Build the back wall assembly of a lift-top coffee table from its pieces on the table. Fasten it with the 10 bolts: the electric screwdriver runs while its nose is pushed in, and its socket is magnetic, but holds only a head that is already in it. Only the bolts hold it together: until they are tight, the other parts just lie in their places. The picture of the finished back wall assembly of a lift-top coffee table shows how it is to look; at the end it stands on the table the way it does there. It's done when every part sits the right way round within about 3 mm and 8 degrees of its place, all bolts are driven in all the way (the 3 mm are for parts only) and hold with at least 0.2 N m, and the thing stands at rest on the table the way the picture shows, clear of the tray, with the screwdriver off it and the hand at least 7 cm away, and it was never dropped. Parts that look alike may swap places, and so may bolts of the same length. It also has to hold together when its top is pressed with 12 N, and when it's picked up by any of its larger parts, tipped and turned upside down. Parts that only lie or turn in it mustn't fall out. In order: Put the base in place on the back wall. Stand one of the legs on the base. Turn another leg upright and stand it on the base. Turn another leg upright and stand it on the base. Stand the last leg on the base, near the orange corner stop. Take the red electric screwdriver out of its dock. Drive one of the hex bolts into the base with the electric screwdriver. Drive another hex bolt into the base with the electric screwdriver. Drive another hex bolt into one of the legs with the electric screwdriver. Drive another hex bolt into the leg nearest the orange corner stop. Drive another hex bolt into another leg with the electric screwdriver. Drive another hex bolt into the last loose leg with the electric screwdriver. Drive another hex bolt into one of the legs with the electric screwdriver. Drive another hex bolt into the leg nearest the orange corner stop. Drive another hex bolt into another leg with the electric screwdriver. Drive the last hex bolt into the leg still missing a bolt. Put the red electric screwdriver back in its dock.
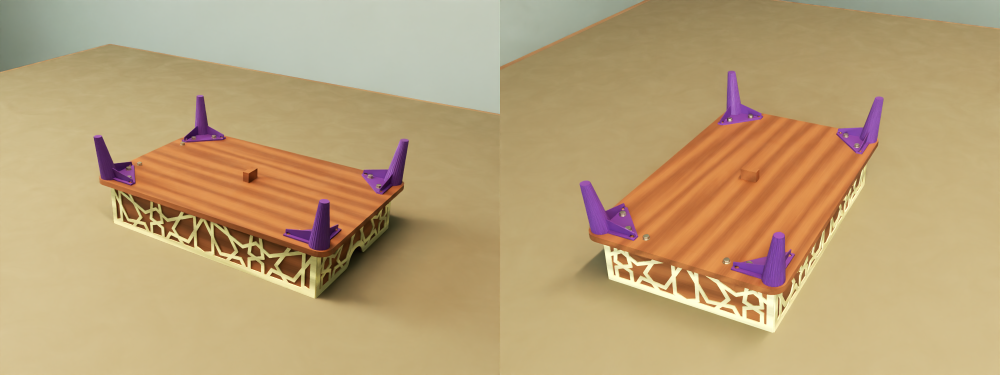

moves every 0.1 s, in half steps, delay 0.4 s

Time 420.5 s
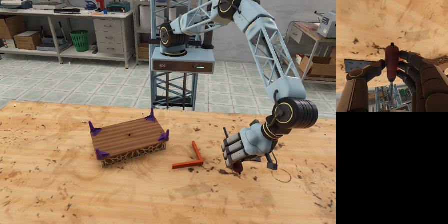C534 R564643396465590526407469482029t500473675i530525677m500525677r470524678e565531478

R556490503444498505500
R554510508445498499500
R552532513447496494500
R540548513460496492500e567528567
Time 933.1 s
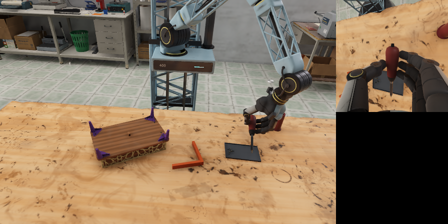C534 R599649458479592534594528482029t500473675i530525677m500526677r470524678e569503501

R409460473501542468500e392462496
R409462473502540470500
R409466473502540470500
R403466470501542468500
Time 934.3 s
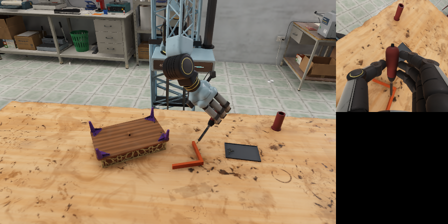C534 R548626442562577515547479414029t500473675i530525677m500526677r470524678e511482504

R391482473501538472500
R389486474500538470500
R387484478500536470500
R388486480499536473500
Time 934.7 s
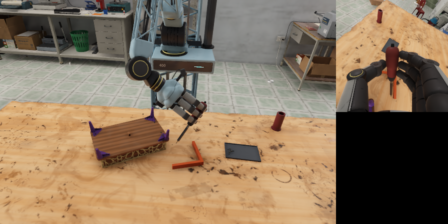C534 R525620436579561496516473405029t500473675i530525677m500526678r470524678e494484503

R388488480499536473500e433528497
R389490482499536473500
R390492483501536472500
R389494486502536474500
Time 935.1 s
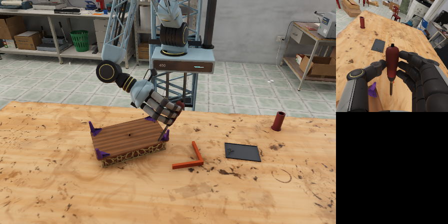C534 R503616430586545474485474405029t500473675i530525677m500526678r470524678e478489502

R387496487500534475500
R387498487499534473500
R388502489499536473500e438538507
R389506490500536475500
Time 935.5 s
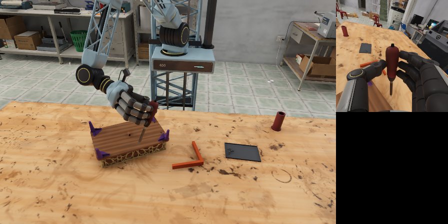C534 R480614425583529453457480412029t500473675i530525677m500526678r470524678e464495502

R393510490500534475500
R405514491500530478500
R422518493501524484500
R448518496500516491500
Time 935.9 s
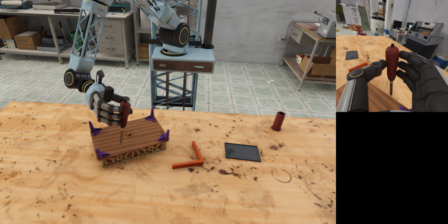C534 R456613422574515434434491425029t500473675i530525677m500526678r470524678e450502504

R472518499
R490514498
R499506498500500500500
hold
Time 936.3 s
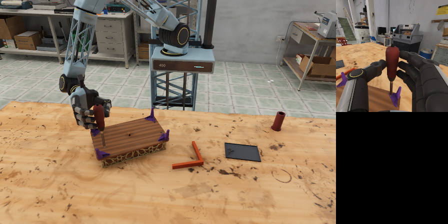C534 R436616420560505420420502440029t500473675i530525677m500526678r470524678e439510506

hold
R501498502
hold
hold
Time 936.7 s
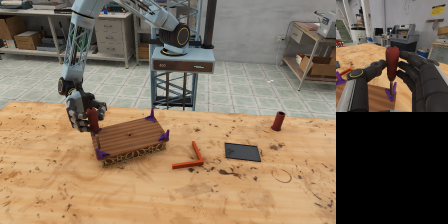C534 R432619420558504418418503442029t500473675i530525677m500526678r470524678e436513506

hold
hold
hold
hold
hold
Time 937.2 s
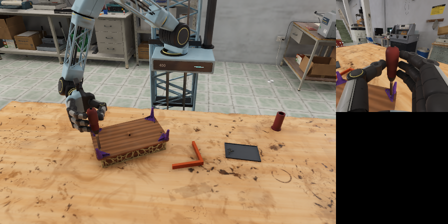C534 R432619420558504418418503443029t500473675i530525677m500526678r470524678e437513506

hold
hold
hold
hold
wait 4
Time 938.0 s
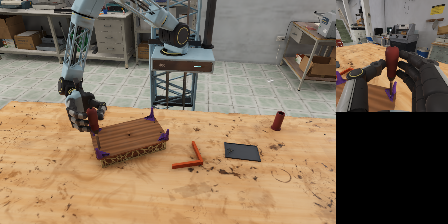C534 R432619420558504418418503442029t500473675i530525677m500526678r470524678e437513506

hold
hold
hold
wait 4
Rr500490496
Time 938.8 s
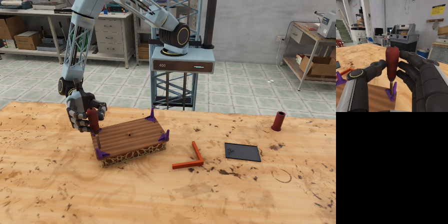C534 R432619420558504418418503442029t500473675i530525677m500526678r470524678e437513506

Ri500490497
hold
Rr500490497
hold
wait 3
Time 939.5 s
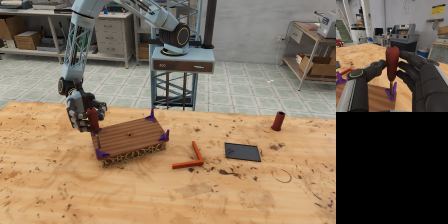C534 R432619420558504418418503442029t500473675i530525677m500526678r470524677e437513506

hold
hold
hold
hold
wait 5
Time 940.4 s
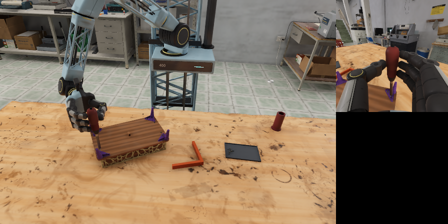C534 R432619420558504418418503442029t500473675i530525677m500526678r470524678e437513506

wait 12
Rt500519493
hold
hold
hold
hold
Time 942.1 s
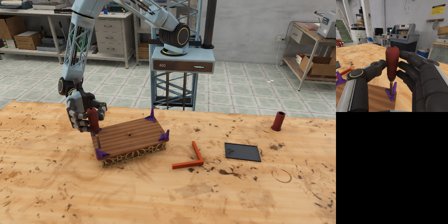C534 R432619420558504418418503442029t500473675i530525677m500526678r470524678e437513506

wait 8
R500502500
R498504501
R498504501
R499504503
R501504502
R500504500
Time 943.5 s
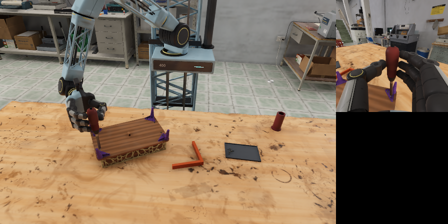C534 R432619420558504418418503442029t500473675i530525677m500526678r470524678e436513506

R501504497
R501504497
R501504497
R502504499
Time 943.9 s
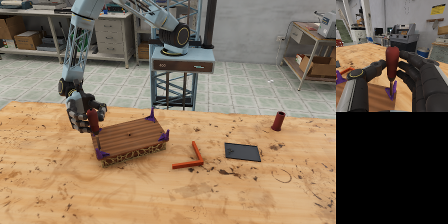C534 R432620420558504418418503442029t500473675i530525677m500526678r470524678e436514506

R502504499
R500500500m500488496
R499500498
hold
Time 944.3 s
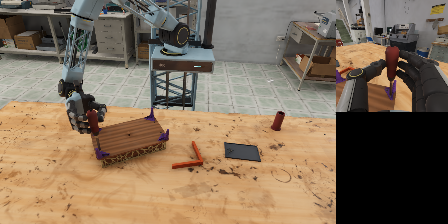C534 R432621420558504418418503442029t500473675i530525677m500526678r470524678e436515505

R502502499
Rr500491497
hold
hold
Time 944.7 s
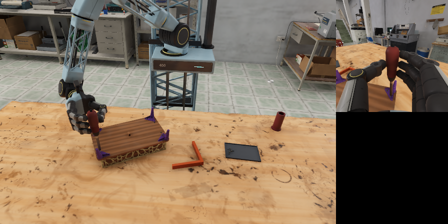C534 R432621420558504418418503442029t500473675i530525677m500526677r470524677e436515505

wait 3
R502500499
R502496499
R502490499
R500486500
R500488500
R500494500
hold
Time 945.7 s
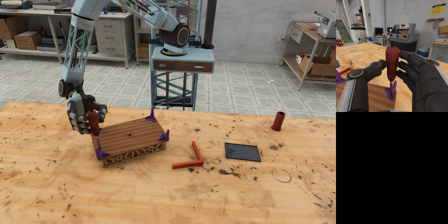C534 R433621419558504418418503443029t500473675i530525677m500526677r470524677e436515505

hold
hold
hold
hold
hold
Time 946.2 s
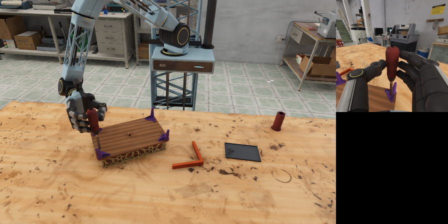C534 R433619419558504418418503442029t500473675i530525677m500526677r470524677e436513506

Ri500489497
hold
hold
hold
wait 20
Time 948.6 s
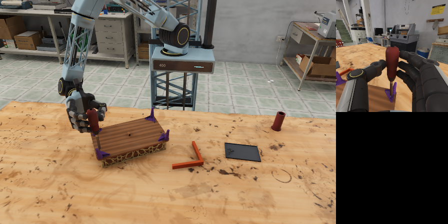C534 R433619419558504418418503442029t500473675i530525677m500526677r470524677e436513506

hold
hold
hold
hold
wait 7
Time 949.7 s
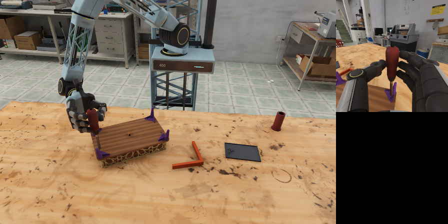C534 R433619419558504418418503442029t500473675i530525677m500526677r470524677e436513506

hold
hold
hold
hold
hold
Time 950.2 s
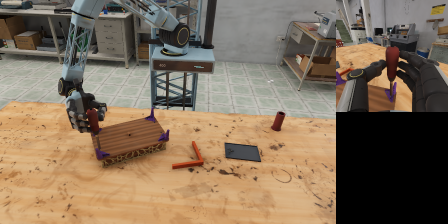C534 R433619419558504418418503442029t500473675i530525677m500526677r470524677e436513506

hold
hold
hold
hold
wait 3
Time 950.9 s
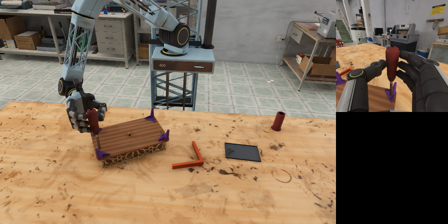C534 R433619419558504418418503442029t500473675i530525677m500526677r470524677e436513506

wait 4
R501500502
R499502503
R500504504
R499504503
R501504502
R502504499
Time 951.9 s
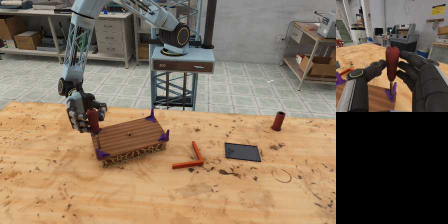C534 R433619419558504418418503442029t500473675i530525677m500526677r470524677e436513506

R502504499
R502504499
R502504499
R502504499
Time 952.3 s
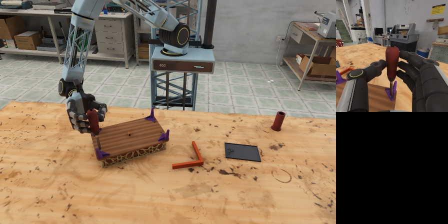C534 R433620420558504418418503442029t500473675i530525677m500526677r470524677e436514506

R501502497
R502502499
R500502500
R499502503
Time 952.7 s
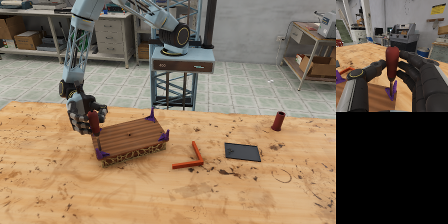C534 R433621420558504418418503442029t500473675i530525677m500526677r470524677e436515505

R498502501
R500502500
R500504500r500491498
R501504502
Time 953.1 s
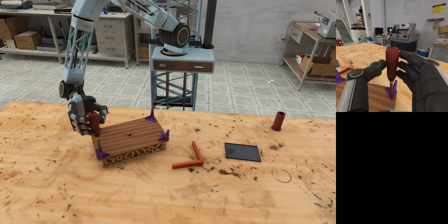C534 R433622419558504418418503442029t500473675i530525677m500526677r470524677e435516505

R501504502
R500506500
R500508500
R500498500
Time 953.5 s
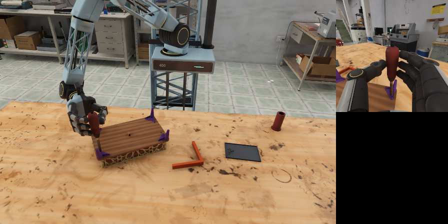C534 R433623419558504418418503442029t500473675i530525677m500526677r470524678e435516505

hold
Rr500491497
hold
hold
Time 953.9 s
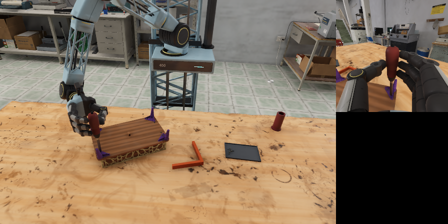C534 R433623419558504418418503442029t500473675i530525677m500526677r470524678e435517504

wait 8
R501502502
hold
R500504500
R500506500
R500508500
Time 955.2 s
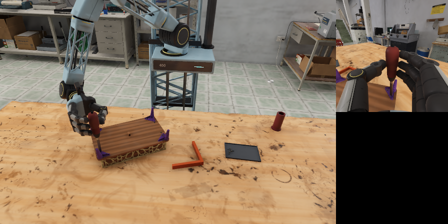C534 R433623419558504418418503442029t500473675i530525677m500526677r470524678e435516505

hold
R502506499
hold
hold
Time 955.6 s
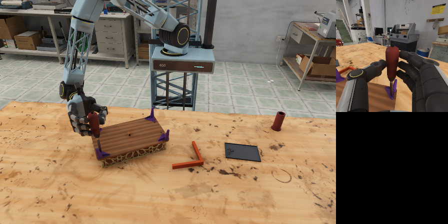C534 R433623420558504418418503442029t500473675i530525677m500526677r470524678e435516505

R501504502
R499504503
hold
hold
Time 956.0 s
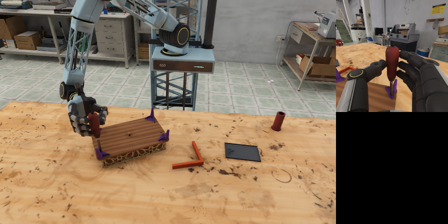C534 R433624420558504418418503442029t500473675i530525677m500526677r470524678e434517504

R500506500
Rm500489497
R499504498
R499504498
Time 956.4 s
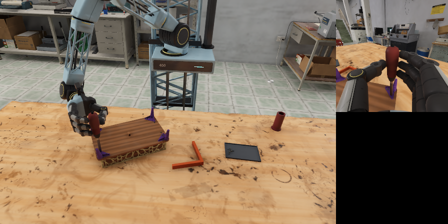C534 R433624420558504418418503442029t500473675i530525677m500526677r470524678e434517505

hold
R500506500
hold
hold
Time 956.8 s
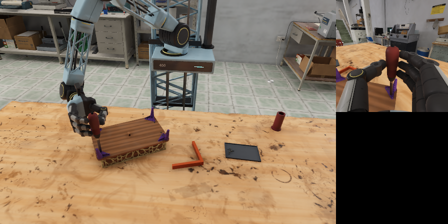C534 R433624420558504418418503442029t500473675i530525677m500526677r470524678e434517505

hold
Ri500487495
R502504499m500487496r500490497
Ri500487496
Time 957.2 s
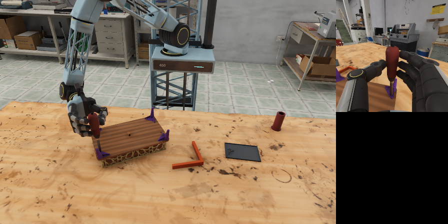C534 R433624420558504418418503442029t500474675i530526678m500526678r470524678e434517504

Ri500488496
hold
R500504500
R500502500
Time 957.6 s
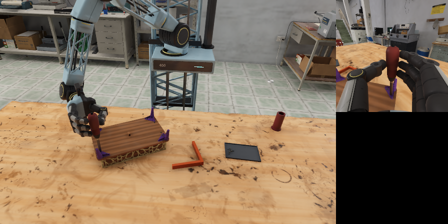C534 R433624419558504418418503442029t500474675i530526678m500526678r470524678e434517504

hold
hold
hold
hold
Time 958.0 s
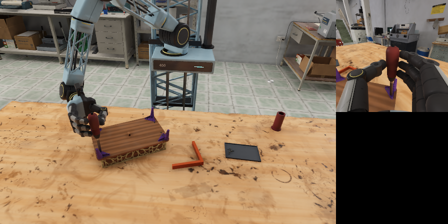C534 R433624419558504418418503442029t500474675i530526678m500526678r470524678e434517504

hold
hold
hold
hold
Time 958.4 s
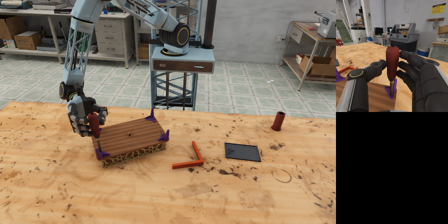C534 R433624419558504418418503442029t500474675i530526678m500526678r470524678e434517504

hold
hold
hold
hold
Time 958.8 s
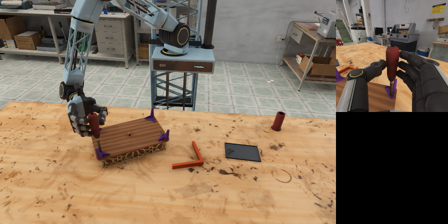C534 R433624419558504418418503442029t500474675i530526678m500526678r470524678e434517504

hold
hold
hold
hold
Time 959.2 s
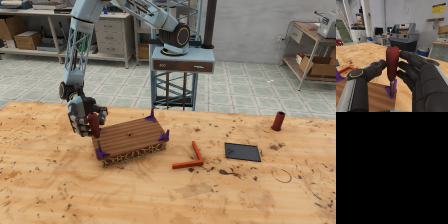C534 R433624419558504418418503442029t500474675i530526678m500526678r470524678e434517504

hold
hold
hold
hold
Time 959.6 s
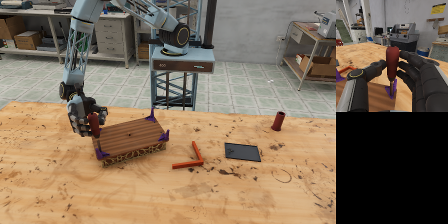C534 R433624419558504418418503442029t500474675i530526678m500526678r470524678e434517504

hold
R500502500t500516494i500489496m500489496r500491497
Rt500507498i500495499m500495499r500496499
Rt500499500i500501500m500500501r500501500
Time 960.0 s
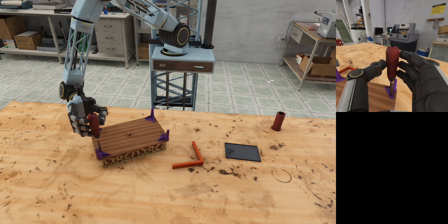C534 R433624419558504418418503442029t500474675i530526678m500526678r470524678e434517504

Rm500501500
Ri500501500m500501500r500501500
Rt500500499i500501500m500501500r500501500
Rt500499500i500502500m500502500r500502500
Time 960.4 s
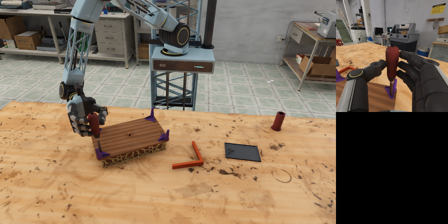C534 R433624419558504418418503442030t500473675i530526678m500526678r470524678e434517505

R501500502t500497500i500504500m500504500r500504500
Rt500497500i500503500r500503500
Rt500497500m500502500r500503500
Rr500502500
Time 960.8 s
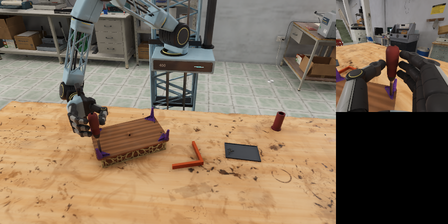C534 R433624419558504418418503442034t500471675i530528678m500528678r470526678e434517504

Rt500498500r500502500
hold
hold
hold
